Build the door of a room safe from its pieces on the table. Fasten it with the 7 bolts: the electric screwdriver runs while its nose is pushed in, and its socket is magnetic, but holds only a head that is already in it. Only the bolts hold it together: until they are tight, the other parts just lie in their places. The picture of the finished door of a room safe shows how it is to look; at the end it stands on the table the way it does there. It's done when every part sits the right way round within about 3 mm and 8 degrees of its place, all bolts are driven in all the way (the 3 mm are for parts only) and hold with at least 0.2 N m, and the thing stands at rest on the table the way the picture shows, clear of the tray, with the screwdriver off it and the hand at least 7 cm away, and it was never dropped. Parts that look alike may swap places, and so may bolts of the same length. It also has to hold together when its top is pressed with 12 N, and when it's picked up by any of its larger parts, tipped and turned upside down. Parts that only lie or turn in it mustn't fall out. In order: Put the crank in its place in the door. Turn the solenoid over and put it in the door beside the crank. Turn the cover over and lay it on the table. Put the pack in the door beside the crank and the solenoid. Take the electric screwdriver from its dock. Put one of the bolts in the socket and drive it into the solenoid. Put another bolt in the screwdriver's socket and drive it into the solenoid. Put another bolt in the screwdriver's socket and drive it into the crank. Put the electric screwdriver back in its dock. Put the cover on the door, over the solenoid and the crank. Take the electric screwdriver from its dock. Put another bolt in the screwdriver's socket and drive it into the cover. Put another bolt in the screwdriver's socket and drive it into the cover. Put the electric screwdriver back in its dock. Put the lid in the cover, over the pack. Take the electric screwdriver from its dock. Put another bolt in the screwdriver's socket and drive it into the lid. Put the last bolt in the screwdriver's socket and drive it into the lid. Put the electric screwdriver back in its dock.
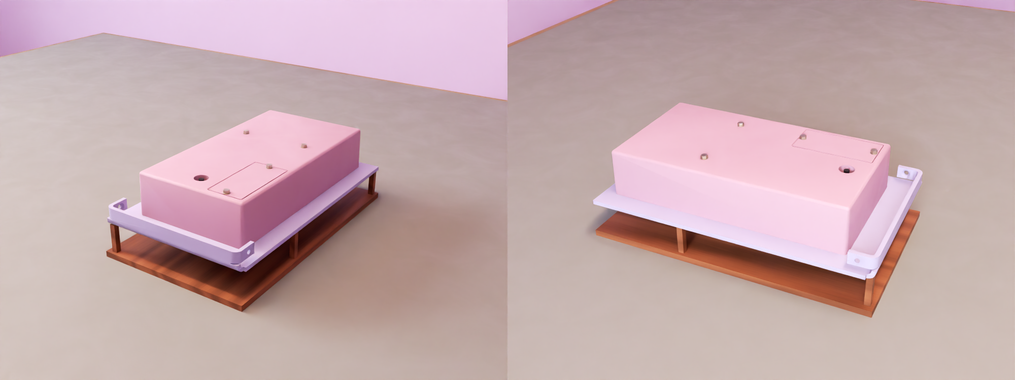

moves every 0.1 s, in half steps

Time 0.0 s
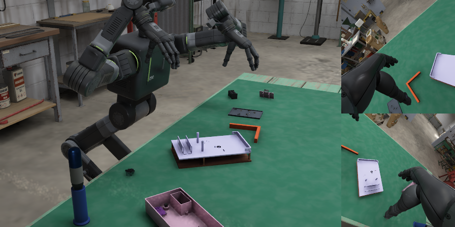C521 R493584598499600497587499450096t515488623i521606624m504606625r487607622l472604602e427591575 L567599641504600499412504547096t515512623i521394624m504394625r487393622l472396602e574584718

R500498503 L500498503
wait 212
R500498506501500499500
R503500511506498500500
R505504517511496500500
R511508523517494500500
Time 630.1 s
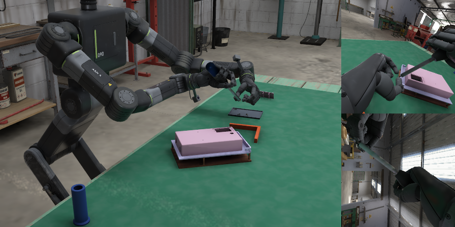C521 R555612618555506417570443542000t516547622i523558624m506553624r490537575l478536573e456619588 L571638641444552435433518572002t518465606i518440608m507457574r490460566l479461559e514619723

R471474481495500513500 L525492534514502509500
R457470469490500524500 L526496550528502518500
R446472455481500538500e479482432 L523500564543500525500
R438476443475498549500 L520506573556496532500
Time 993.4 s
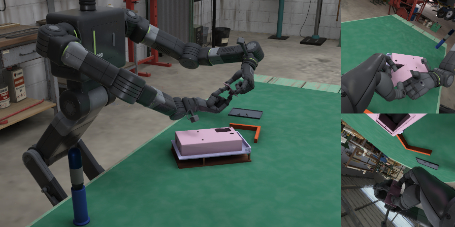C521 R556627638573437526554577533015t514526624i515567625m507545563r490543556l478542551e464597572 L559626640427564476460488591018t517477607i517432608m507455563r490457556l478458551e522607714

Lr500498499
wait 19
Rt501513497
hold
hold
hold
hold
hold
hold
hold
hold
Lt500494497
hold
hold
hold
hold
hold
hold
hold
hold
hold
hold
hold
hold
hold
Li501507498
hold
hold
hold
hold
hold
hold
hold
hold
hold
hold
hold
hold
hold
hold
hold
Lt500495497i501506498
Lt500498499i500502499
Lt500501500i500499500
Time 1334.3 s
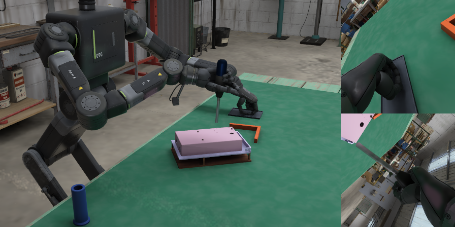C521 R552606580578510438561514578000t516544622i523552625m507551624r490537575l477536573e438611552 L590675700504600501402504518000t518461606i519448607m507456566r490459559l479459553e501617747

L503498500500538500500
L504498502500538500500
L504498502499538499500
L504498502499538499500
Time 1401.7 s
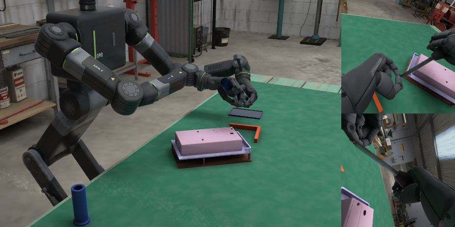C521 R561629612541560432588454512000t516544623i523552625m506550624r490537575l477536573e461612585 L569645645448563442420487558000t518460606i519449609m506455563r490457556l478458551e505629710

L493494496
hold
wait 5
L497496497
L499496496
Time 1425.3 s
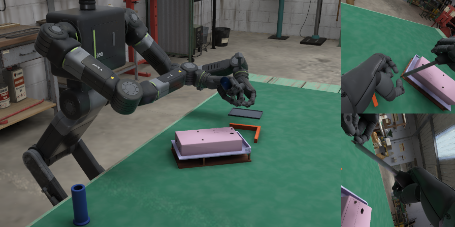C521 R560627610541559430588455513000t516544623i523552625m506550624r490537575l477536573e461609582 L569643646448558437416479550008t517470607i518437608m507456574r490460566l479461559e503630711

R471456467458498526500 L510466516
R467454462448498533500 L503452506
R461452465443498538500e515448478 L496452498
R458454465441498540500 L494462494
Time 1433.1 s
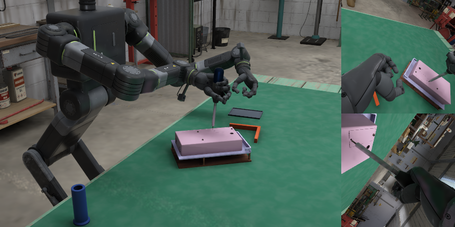C521 R545619595527512405595514529000t516544623i523552625m506550624r490537575l477536573e464594571 L570633648448558437416479550008t517470607i518437608m507456574r490460566l479461559e507628712

hold
hold
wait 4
R496496498501500499500
R494496500499500496500
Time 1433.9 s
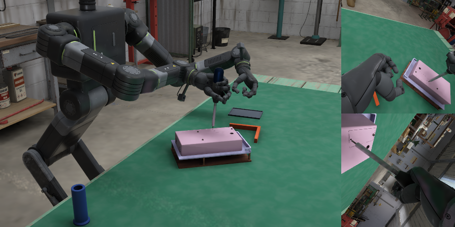C521 R544619595528512405595514529000t516544623i523552625m506550624r490537575l477536573e464594571 L570633648448558437416479550008t517470607i518437608m507456574r490460566l479461559e507628712

R493498501497500491500
R493498501496500490500
R494498503496502490500
R496498501
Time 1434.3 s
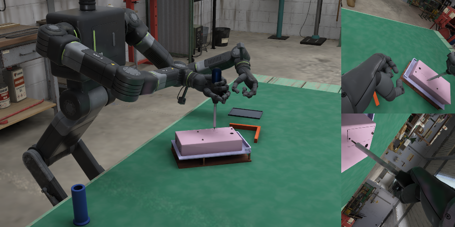C521 R544619595527507404596509528000t516544623i523552625m506550624r490537575l477536573e464595571 L570633648448558437416479550008t517470607i518437608m507456574r490460566l479461559e507628712

hold
hold
hold
hold
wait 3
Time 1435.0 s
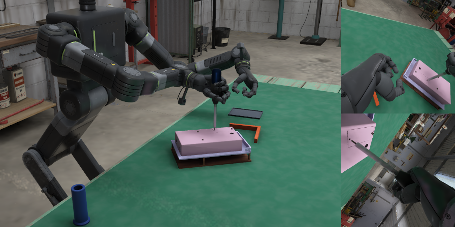C521 R544619595527507404596508528000t516544623i523552625m506550624r490537575l477536573e464596572 L570633648448558437416479550008t517470607i518437608m507456574r490460566l479461559e507628712

hold
hold
hold
hold
hold
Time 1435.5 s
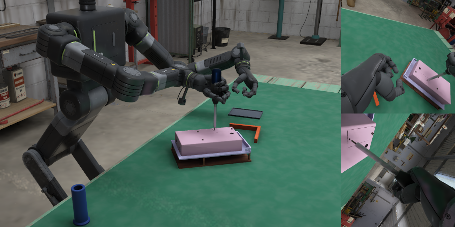C521 R544619595527507404596508528000t516544623i523552625m506550624r490537575l477536573e464595572 L570633648448558437416479550008t517470607i518437608m507456574r490460566l479461559e507628712

hold
hold
hold
hold
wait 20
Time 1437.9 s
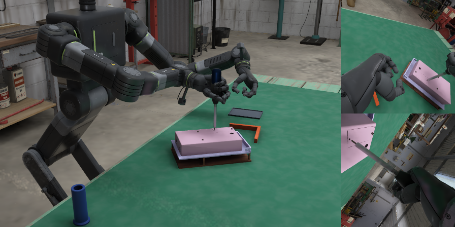C521 R544619595527507404596508528000t516544623i523552625m506550624r490537575l477536573e464595572 L570633648448558437416479550008t517470607i518437608m507456574r490460566l479461559e507628712

hold
hold
hold
hold
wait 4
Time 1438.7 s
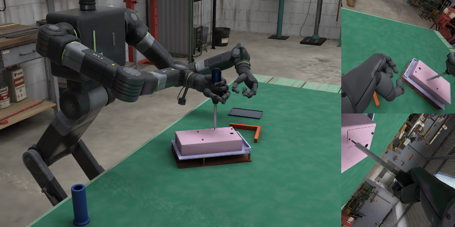C521 R544619595527507404596508528000t516544623i523552625m506550624r490537575l477536573e464595572 L570633648448558437416479550008t517470607i518437608m507456574r490460566l479461559e507628712

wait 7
Ri499495499
hold
Rt501507497
Ri498494498
hold
R497498500500500500500t500506498
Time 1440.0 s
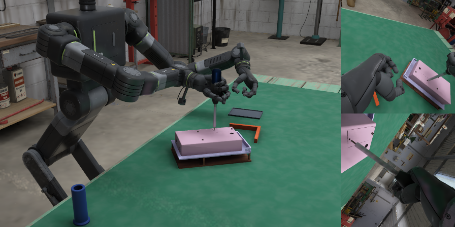C521 R544619595527507404596508528000t516545622i523553626m506550624r490537575l477536573e464595572 L570633648448558437416479550008t517470607i518437608m507456574r490460566l479461559e507628712

R497500503
R496504504499498501500
R496504504
R496504501500500500500
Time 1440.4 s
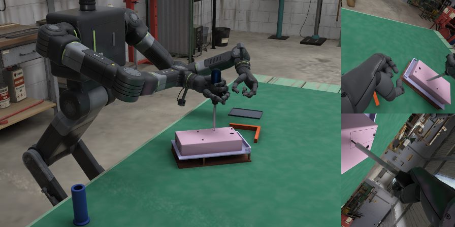C521 R544620596528506404595509529000t516544623i523553626m506550624r490537575l477536573e464596572 L570633648448558437416479550008t517470607i518437608m507456574r490460566l479461559e507628712

hold
hold
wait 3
Ri499493497
R496498498
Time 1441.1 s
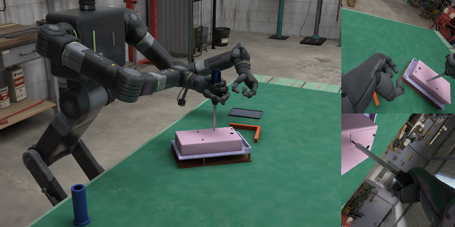C521 R544620596528506404596509528000t516544623i524552626m506550624r490537575l477536573e464596572 L570633648448558437416479550008t517470607i518437608m507456574r490460566l479461559e507628712

R497496497
R500498497
R502500496
R502498496
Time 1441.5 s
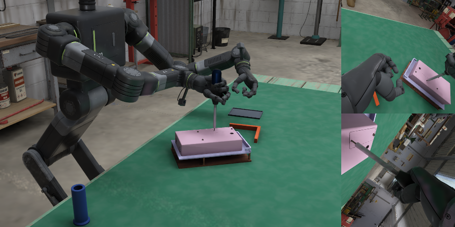C521 R544620596528506404595509528000t516544623i524551625m506550624r490537575l477536573e464596572 L570633648448558437416479550008t517470607i518437608m507456574r490460566l479461559e507628712

hold
R496496498
R491494503t501506498
R489494505
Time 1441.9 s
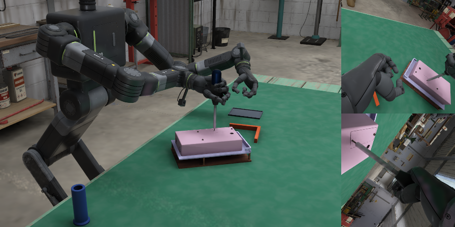C521 R544620595528506404596509528000t516544623i524552625m506550624r490537575l477536573e464596572 L570633648448558437416479550008t517470607i518437608m507456574r490460566l479461559e507628712

R489498505
hold
R496500504
R500500500
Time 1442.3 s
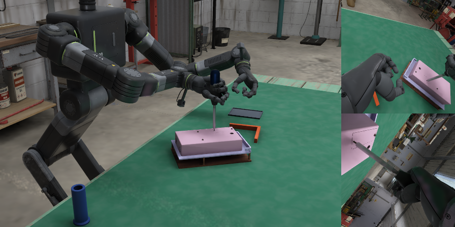C521 R543620596527505404596509528000t516544623i524552625m506550624r490537575l477536573e464597572 L570633648448558437416479550008t517470607i518437608m507456574r490460566l479461559e507628712

R501500499
R504498496
R504498496
R502498496
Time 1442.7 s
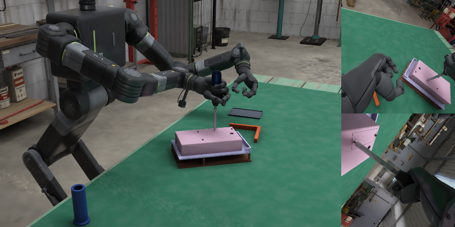C521 R544621596528505404596509528000t516544623i524552625m506550624r490537575l477536573e464597573 L570633648448558437416479550008t517470607i518437608m507456574r490460566l479461559e507628712

R499498496
R494498497
R490498501
R490500504
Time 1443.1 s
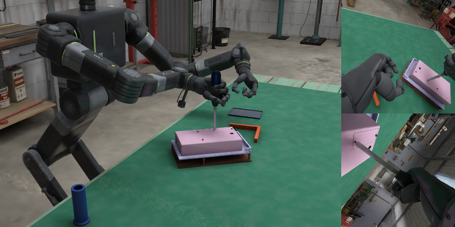C521 R544621595528505404596509528000t516544623i524552625m506550624r490537575l477536573e464597572 L570633648448558437416479550008t517470607i518437608m507456574r490460566l479461559e507628712

R490500504
R493500504
hold
R500500500
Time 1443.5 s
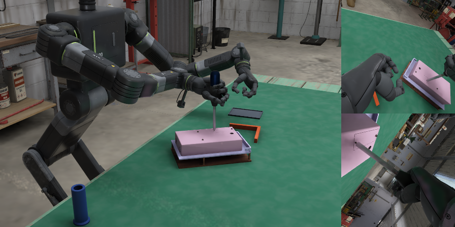C521 R543621596527505404596509528000t516544623i524552625m506550624r490537575l477536572e464597572 L570633648448558437416479550008t517470607i518437608m507456574r490460566l479461559e507628712

R501500499
R501500499
R499498501
hold
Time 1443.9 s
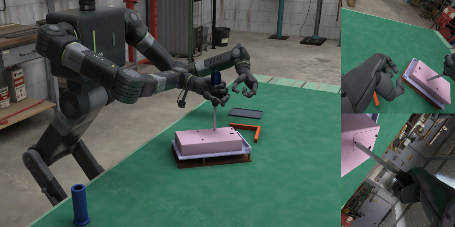C521 R544621596528506404596509528000t516544623i524552625m506550624r490537575l477536572e464597572 L570633648448558437416479550008t517470607i518437608m507456574r490460566l479461559e507628712

hold
R497498500t501506498
hold
Re428656552
hold
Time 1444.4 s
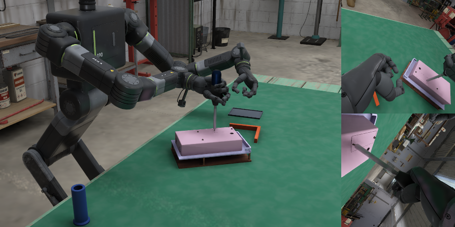C521 R544621597529506404595509530000t516544623i524552625m506550624r490537575l477536573e462602574 L570633648448558437416479550008t517470607i518437608m507456574r490460566l479461559e507627712

hold
R493494490
R500492497
R503496494
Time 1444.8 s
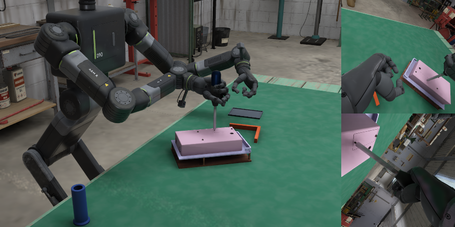C521 R544621596528505404595510528000t516544623i524552625m506550624r490537575l477536572e455617579 L570633648448558437416479550008t517470607i518437608m507456574r490460566l479461559e506627712

Rt502506498
R500498497
R494498500
R489498500
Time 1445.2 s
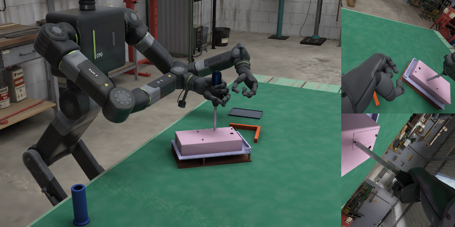C521 R544621595528506404595510528000t516544623i524552625m506550624r490537575l477536572e455616579 L570633648448558437416479550008t517470607i518437608m507456574r490460566l479461559e507627712

R487496501
R492498500
R497498503
R503498506
